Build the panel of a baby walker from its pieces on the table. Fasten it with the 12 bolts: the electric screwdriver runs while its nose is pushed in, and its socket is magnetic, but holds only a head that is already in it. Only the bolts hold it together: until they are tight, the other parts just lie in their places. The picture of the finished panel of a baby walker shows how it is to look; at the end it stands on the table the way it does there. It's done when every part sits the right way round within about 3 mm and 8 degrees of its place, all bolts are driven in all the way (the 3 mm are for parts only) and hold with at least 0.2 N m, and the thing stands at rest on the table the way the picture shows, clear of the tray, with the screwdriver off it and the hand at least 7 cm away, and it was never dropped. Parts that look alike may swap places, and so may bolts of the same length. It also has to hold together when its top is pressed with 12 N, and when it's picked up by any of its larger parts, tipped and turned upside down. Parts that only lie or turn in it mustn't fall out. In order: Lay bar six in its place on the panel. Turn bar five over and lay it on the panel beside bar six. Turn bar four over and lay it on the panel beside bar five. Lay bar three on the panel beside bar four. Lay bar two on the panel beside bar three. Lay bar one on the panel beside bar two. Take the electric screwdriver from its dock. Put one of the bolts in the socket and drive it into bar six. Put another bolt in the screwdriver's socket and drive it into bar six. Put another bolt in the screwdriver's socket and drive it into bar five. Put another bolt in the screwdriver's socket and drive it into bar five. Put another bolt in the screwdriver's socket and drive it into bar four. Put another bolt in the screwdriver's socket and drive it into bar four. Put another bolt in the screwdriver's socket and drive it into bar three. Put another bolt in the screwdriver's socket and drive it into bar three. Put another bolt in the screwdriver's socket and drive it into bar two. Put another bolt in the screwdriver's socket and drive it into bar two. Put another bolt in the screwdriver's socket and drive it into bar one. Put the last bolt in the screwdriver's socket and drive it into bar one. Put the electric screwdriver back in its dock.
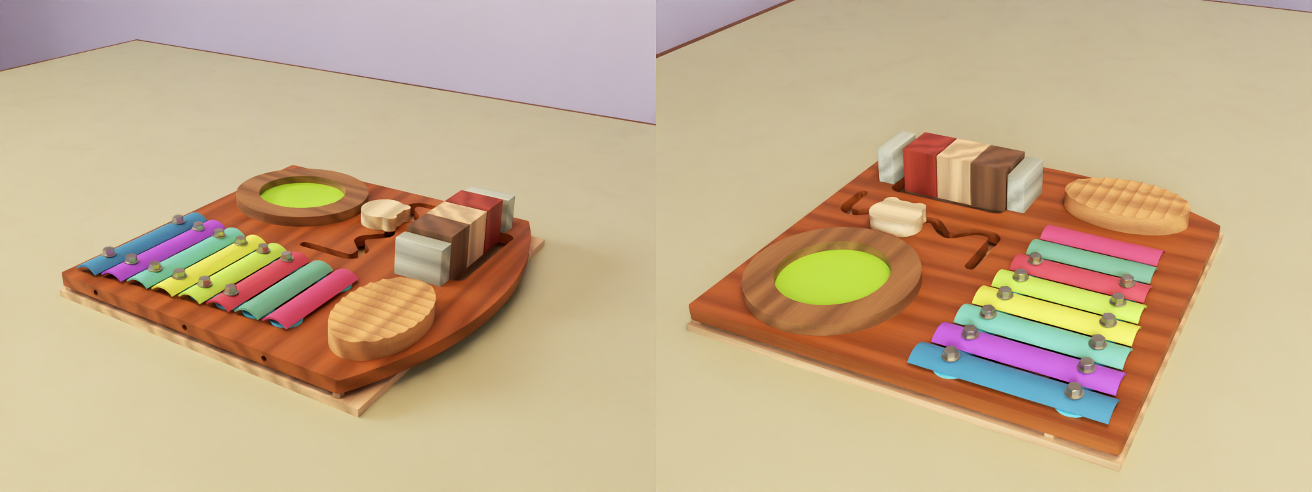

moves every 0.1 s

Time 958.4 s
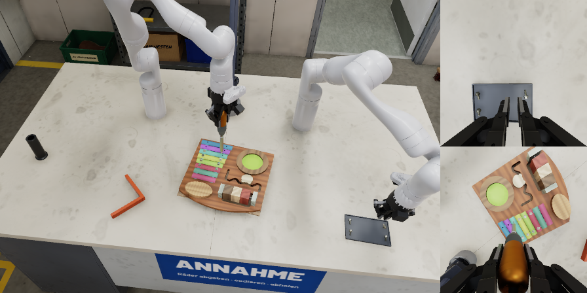C548 R502721479502600498428500430034e432609497 L639756404495598517598508484013e598640445

L515502483502491492500
L510502490502494494500
L506501496
hold
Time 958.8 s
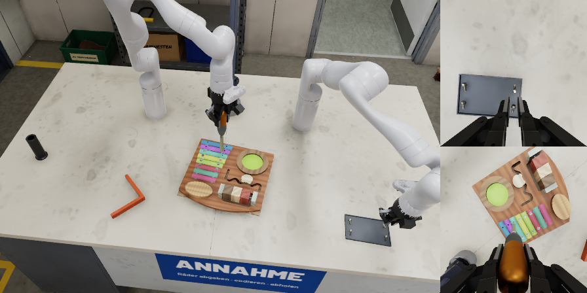C548 R502721479502600498428500430034e431609497 L643756401500598519600501491013e597646441

L501500500499500500500
hold
L500499500
hold
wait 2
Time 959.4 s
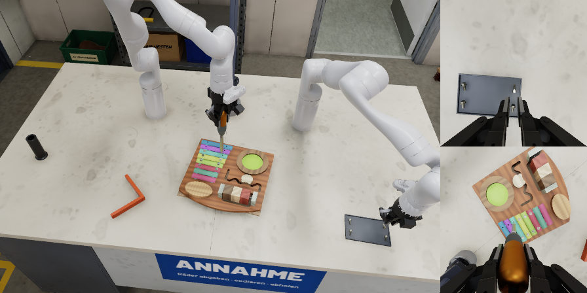C548 R502721479502600498428500430034e432609497 L643756401500598518600501491013e597646441

hold
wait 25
L500500500500500500504
R501500499 L500504503
R503502497 L501509506
